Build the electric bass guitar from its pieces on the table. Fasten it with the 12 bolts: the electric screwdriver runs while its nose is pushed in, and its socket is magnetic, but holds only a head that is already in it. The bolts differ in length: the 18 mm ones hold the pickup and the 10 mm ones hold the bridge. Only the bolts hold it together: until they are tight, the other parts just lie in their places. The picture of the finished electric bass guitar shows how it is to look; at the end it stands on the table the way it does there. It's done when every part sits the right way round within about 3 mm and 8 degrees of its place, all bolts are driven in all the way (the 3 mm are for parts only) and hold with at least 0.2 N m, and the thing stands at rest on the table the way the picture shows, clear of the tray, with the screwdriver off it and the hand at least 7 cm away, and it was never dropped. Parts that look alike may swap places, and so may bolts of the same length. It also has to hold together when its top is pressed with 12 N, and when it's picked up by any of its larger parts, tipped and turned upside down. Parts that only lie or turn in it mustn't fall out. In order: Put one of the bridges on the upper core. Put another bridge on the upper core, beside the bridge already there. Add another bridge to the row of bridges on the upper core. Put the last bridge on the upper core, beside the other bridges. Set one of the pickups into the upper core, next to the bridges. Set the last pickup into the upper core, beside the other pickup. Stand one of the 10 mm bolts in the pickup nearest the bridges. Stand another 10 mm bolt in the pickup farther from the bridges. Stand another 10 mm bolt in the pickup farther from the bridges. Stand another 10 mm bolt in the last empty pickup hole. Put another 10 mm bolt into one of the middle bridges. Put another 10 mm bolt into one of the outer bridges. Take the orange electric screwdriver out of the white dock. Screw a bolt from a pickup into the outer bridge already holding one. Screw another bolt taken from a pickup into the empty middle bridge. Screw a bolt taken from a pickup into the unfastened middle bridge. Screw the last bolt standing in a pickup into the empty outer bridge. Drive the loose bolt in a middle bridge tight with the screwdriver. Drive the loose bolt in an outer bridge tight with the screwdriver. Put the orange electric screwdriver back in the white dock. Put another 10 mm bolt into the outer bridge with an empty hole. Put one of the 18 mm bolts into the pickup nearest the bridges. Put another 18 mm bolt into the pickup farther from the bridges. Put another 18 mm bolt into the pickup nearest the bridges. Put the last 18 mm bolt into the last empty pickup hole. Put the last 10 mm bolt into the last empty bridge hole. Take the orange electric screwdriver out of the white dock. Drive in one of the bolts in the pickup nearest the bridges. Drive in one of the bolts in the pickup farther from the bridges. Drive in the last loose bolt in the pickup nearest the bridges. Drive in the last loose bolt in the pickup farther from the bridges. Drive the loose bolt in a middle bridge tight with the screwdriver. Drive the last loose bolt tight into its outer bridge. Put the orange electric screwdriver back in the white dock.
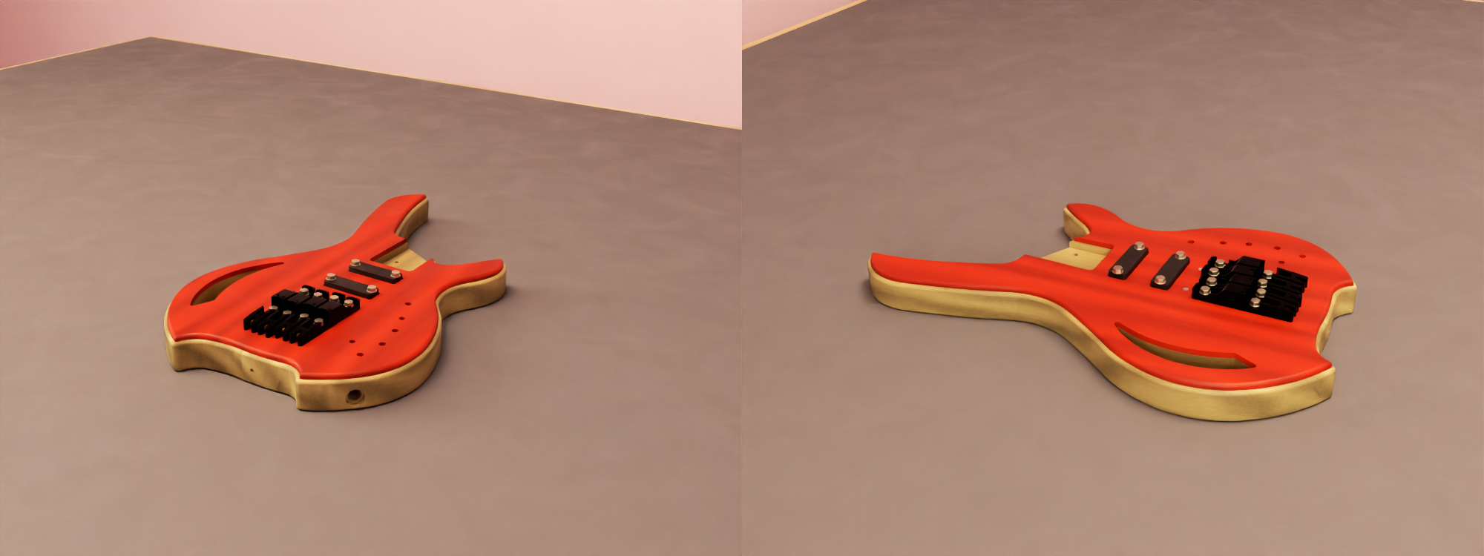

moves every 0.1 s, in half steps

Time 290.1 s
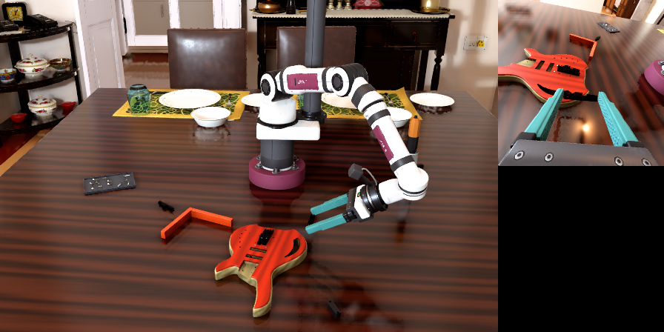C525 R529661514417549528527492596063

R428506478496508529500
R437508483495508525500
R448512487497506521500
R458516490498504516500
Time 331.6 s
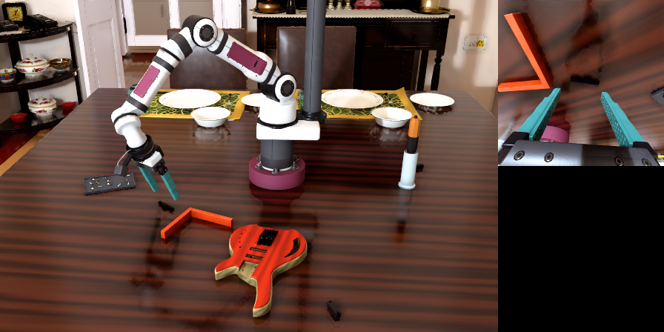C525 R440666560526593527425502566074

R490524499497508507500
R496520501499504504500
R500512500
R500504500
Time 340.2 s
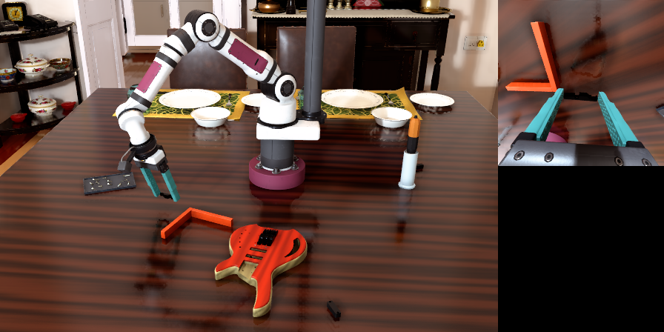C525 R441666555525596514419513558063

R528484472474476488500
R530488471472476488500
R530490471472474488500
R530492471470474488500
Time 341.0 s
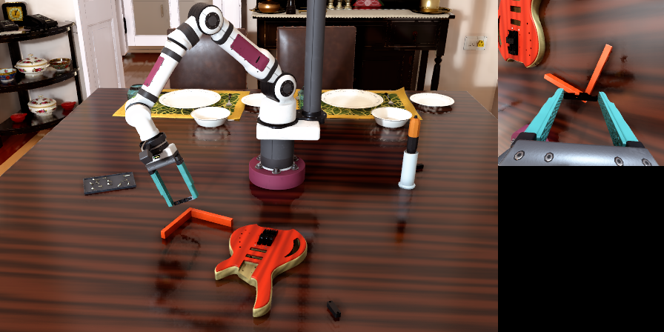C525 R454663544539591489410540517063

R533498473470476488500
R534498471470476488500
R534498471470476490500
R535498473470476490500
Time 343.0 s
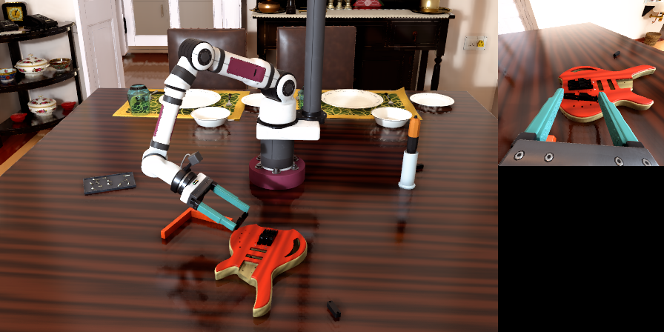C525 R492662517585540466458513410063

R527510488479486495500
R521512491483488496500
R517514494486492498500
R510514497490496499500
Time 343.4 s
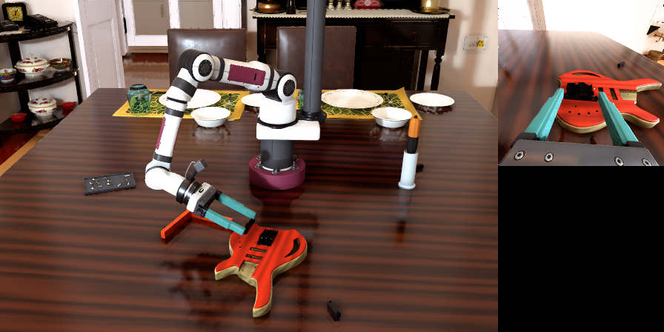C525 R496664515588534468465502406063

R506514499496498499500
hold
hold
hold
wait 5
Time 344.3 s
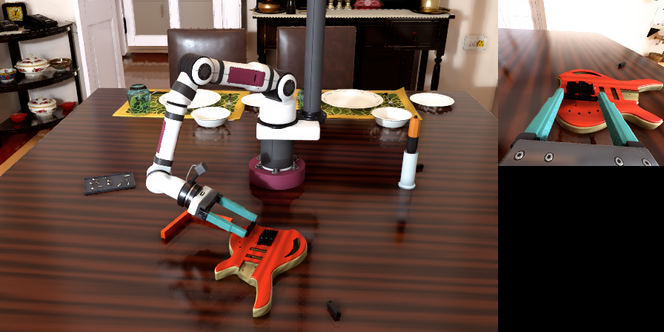C525 R497666515589534468466502406063

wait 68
R502502498
R506506497
R512508496
R518510495
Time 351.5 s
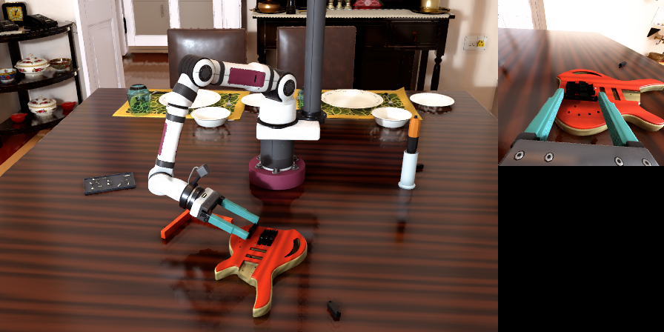C525 R498667514589534468466502406063

R521512495
R518512495
R512510496
R506508497
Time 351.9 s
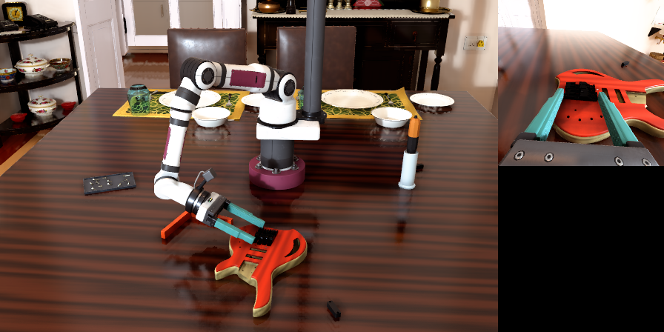C525 R502669513589534468466502406063

R502508500
hold
R500506500502500502500
hold
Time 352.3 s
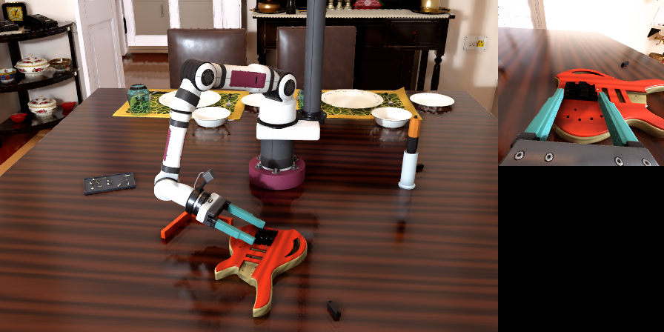C525 R502669513589533468466502406063

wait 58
R500504500
R500504498
hold
hold
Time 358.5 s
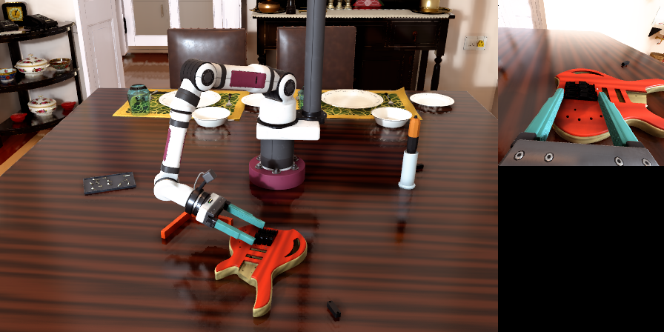C525 R501669513589533469466502406063

hold
hold
R500504498
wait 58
R500504500
R500504502
hold
hold
hold
hold
hold
hold
hold
hold
hold
hold
hold
hold
hold
hold
hold
hold
hold
hold
hold
hold
hold
hold
hold
hold
hold
hold
hold
hold
hold
hold
hold
hold
hold
hold
hold
hold
hold
hold
hold
hold
hold
hold
hold
hold
hold
hold
hold
hold
hold
hold
hold
hold
hold
hold
hold
R500504502500500502514
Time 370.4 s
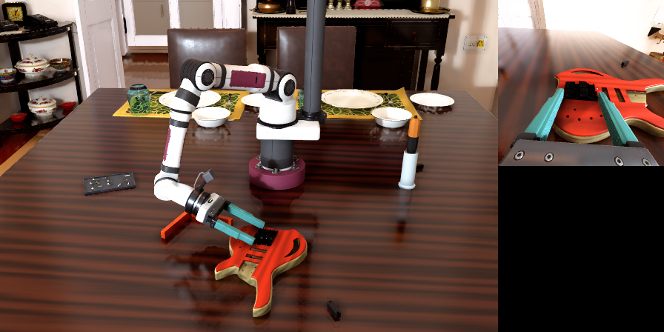C525 R501669513589533468466502406063

R500504502500500502511
hold
hold
hold
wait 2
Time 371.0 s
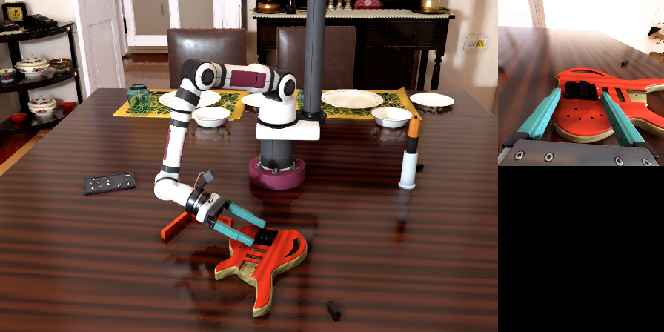C525 R501670513589534468466502406074

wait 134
R500498500
R500490500
R501478496502500500500
R508466483507502503500
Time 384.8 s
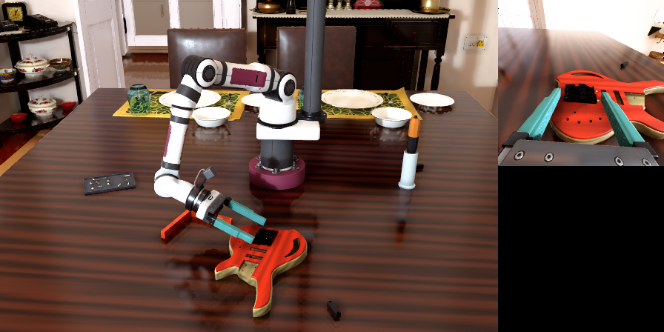C525 R502667513588535468465503406074

R513462466513506508460
R521470451520510513460
R527482438525514519460
R531492433525516521460
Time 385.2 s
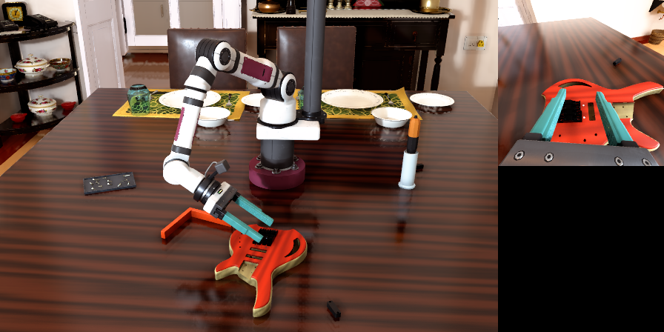C525 R506662504583547469459511409054

R531496431525516521469
R531500431525518523500
R533504431526518525500
R535506430524520525500
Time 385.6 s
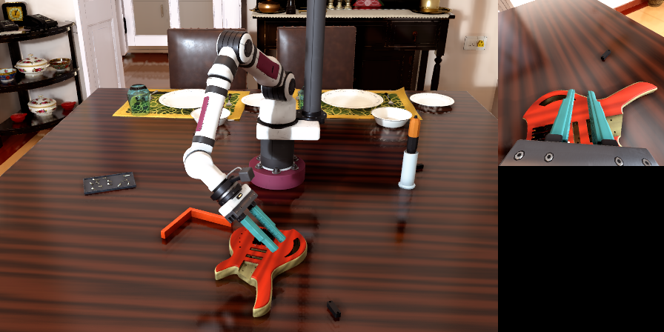C525 R513662488568567471445521419023

R535506432522522525500
R537504434521522523500
R539504436520524523500
R540504438518526526500
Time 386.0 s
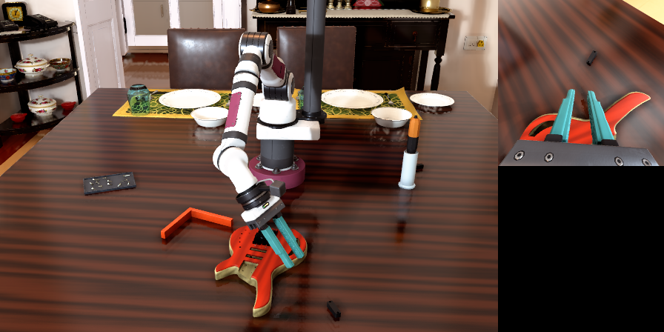C525 R521663474551582474429523433023

R540504440516526526500
R540506444512526527500
R540506444510528525500
R541508448507528523500
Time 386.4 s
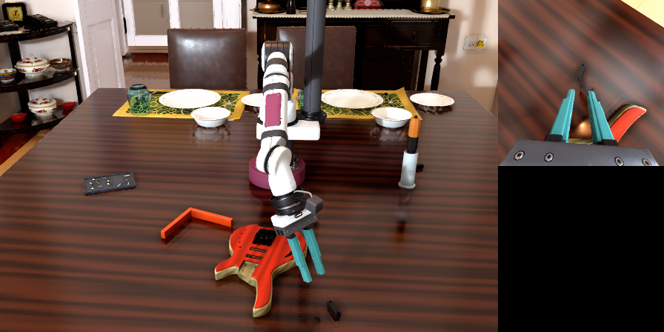C525 R529664463531592475415515450023

R536512454505526523500
R531516463505522521500
R526520472503520518500
R521524479500516512500
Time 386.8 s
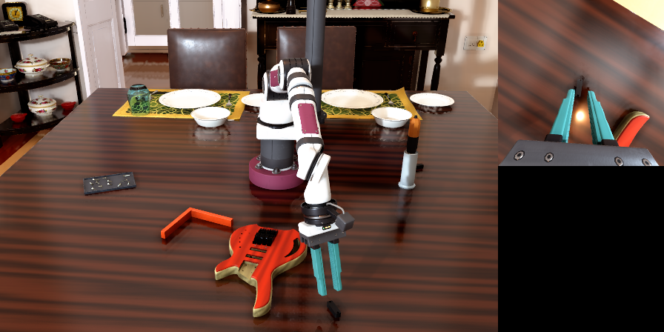C525 R536667456514596475407504464023

R516526486499512510500
R509522491
R503518495
R500510498498502500500
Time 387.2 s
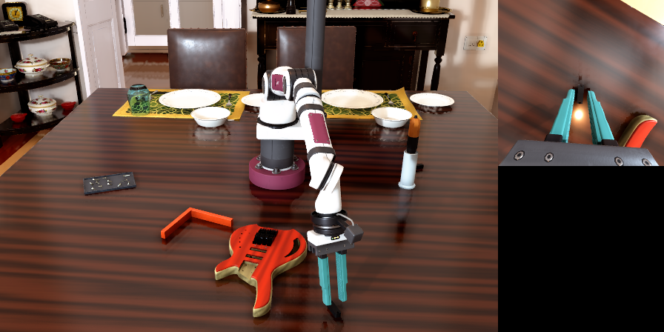C525 R537671454509596475405501467023

hold
R500500500500500500500
hold
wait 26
R500502500
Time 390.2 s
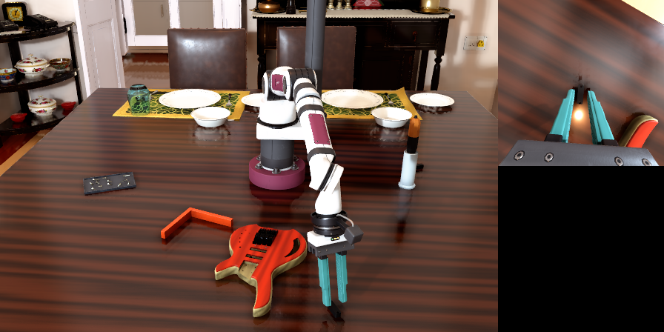C525 R537672454509596475405501468023

R500508500
R500514500
R500520500
R500520500
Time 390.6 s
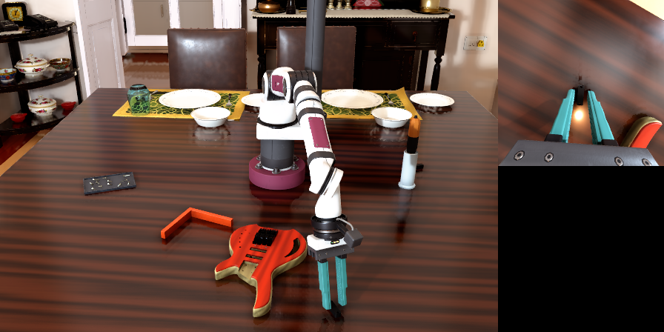C525 R537674454509596475405501468023

R500516500
R500510500
R500508500500500500485
R500506500
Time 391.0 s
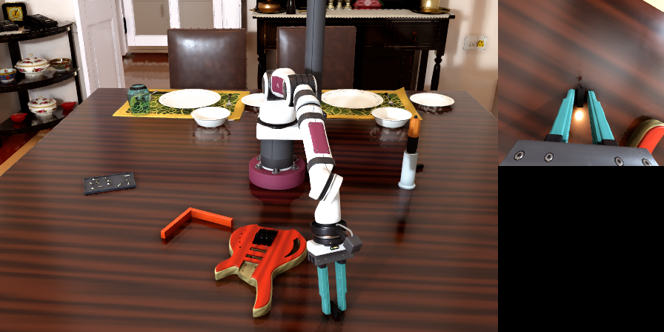C525 R537677454509596475405501468021

hold
hold
hold
R500500500500500500495
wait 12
R500498500
R500488500
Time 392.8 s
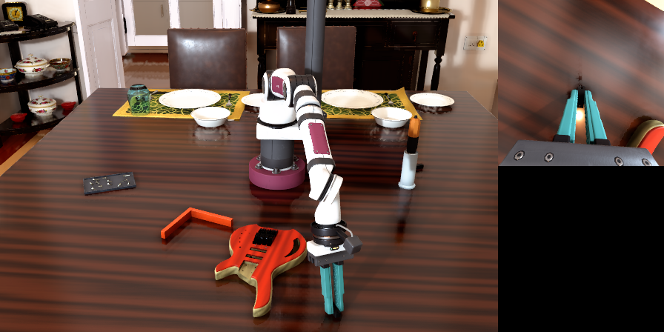C525 R537677454509596475405501468011

R498474502
R497456505500498500500
R488446514500492500500
R477450536500480500500
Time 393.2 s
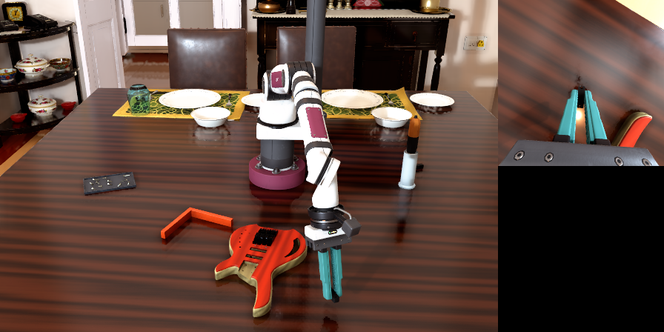C525 R536668456510596474407500464011

R466462557500472500500
R459482568502466500500
R459504566502468500500
R467528555502474502500
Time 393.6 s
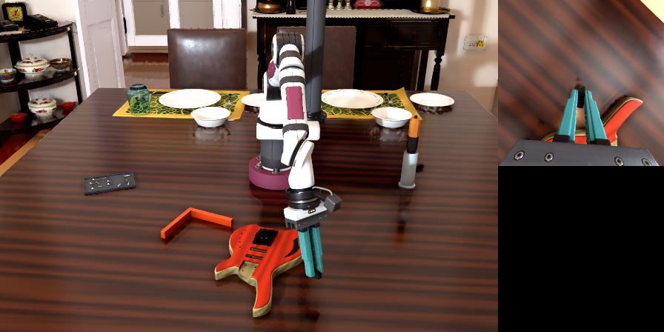C525 R528665469516596476417500444011

R477542540504480501500
R485546524504488501500
R493542511
R499532504
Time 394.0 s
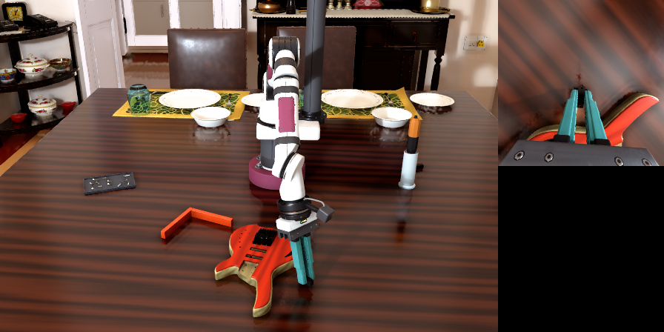C525 R525674474517596480421501438011

R500520502
R500512500
R500508500
R500506500
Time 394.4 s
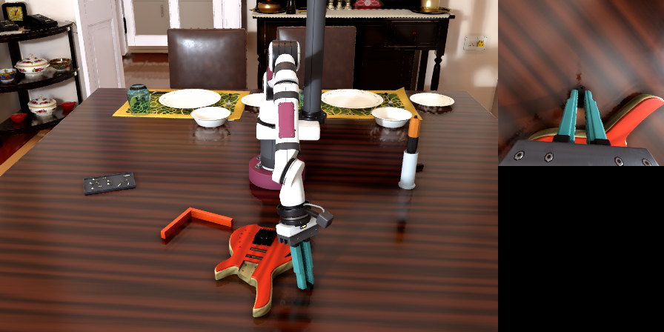C525 R525677474517596479421501438011

R500504500
hold
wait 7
R500500500500500500514
R500500500500500500512
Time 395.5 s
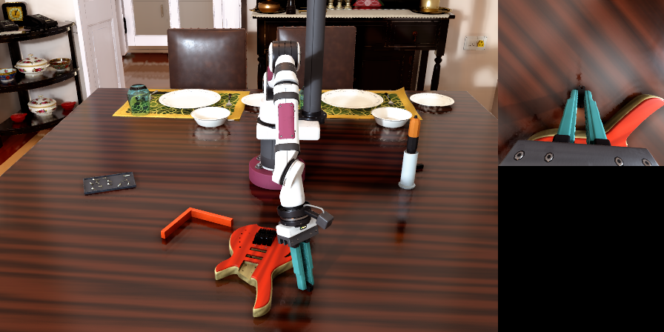C525 R525677474517596479421501438015

hold
hold
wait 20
R500498500
R500490500
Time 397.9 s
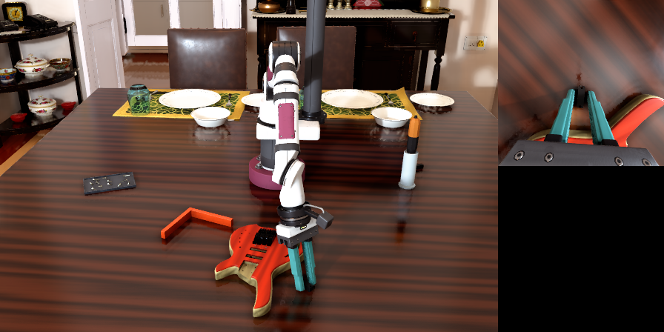C525 R525677474517596479421501438023

R500480500500498500500
R500464500498494500500
R502454502498486502526
R502454502501478504500
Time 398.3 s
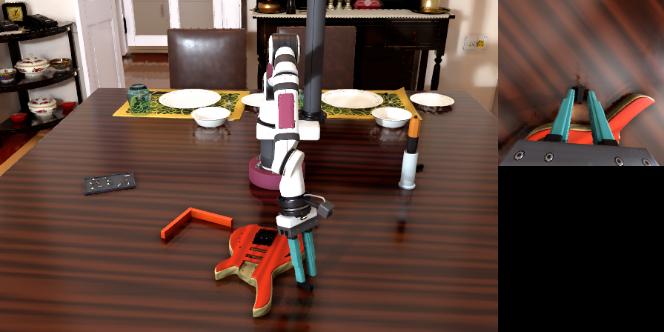C525 R525672474517596479423500436023

R500464500501470506500
R500474500501464506500
R500484502499462508500
R500492502499464508500
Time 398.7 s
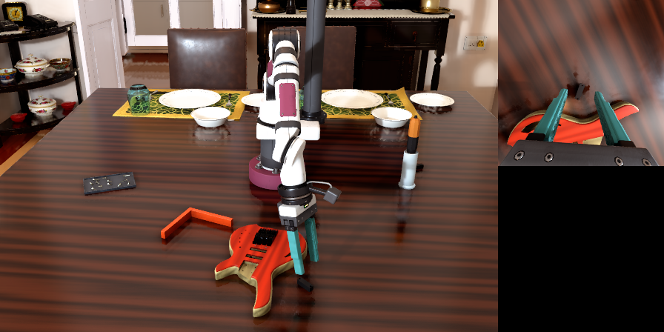C525 R525664474517597483442496418049

R500496502501462508500
R500500502501462508500
R500500502501462508500
R500500502501464508500
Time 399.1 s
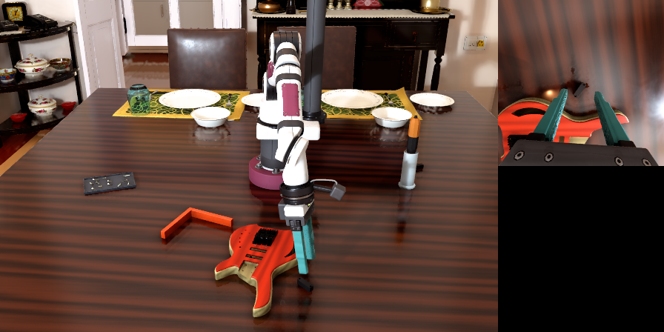C525 R525664474515598488467494406049

R500500500501464508500
R500500500501462506500
R498500502501462506500
R498500500501462508500
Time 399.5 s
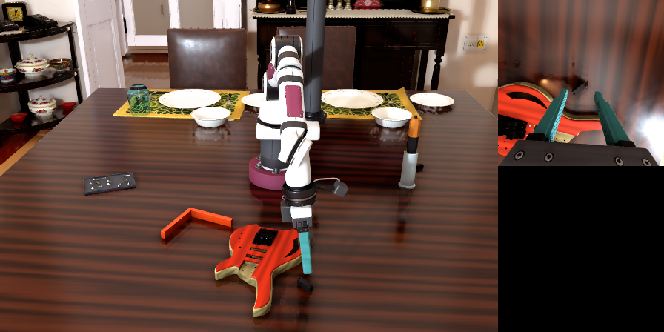C525 R525664474513599493494493400049

R498500500501464508500
R500500500501464508500
R500502502501462508500
R500502500501462508500
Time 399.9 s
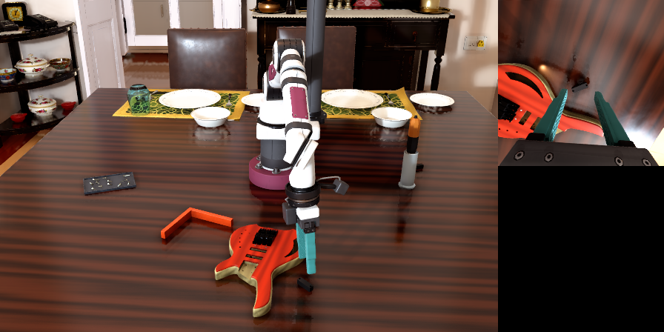C525 R525664474509600496522495403049

R498504498501464508500
R498506498501466506500
R498508500501468506500
R498510498501470506500
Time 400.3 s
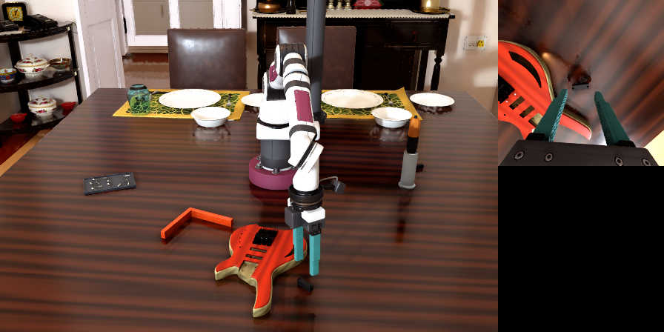C525 R525665474504600499546497411049

R500512498501476506500
R500514500503480504500
R500516500502484502500
R500516498500490502500
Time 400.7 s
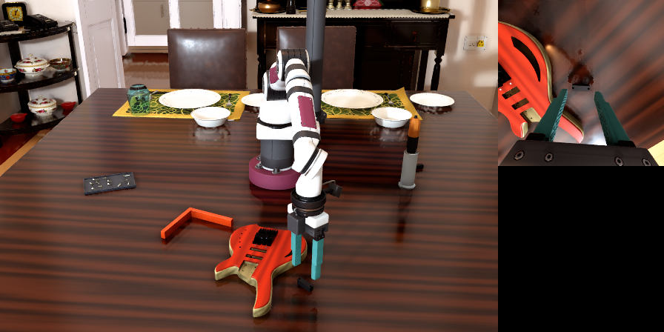C525 R525668474502600501560500420049

R500516500
R500510500500498500500
R500504500
hold
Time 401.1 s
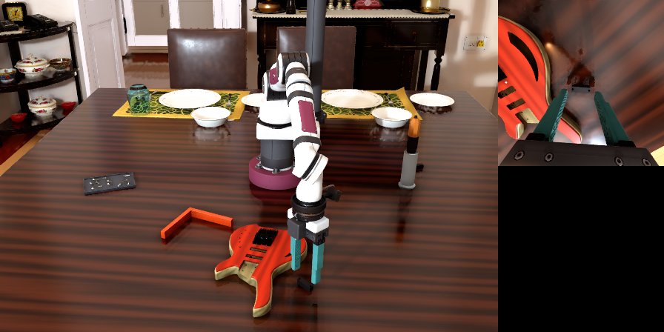C525 R525670474501600501562500421049

hold
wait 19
R500506500
R500512500
R500518500
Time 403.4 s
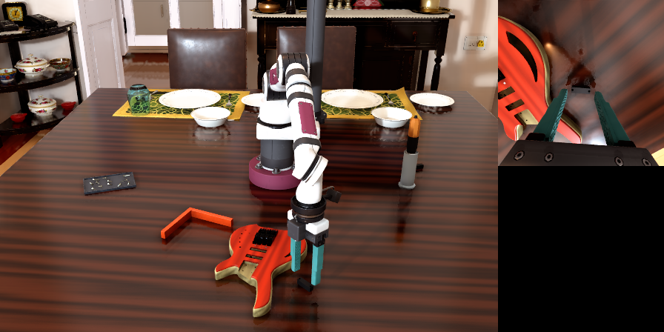C525 R525671474501600501562500421049

R500520500
R500518500
R500514500
R500510500
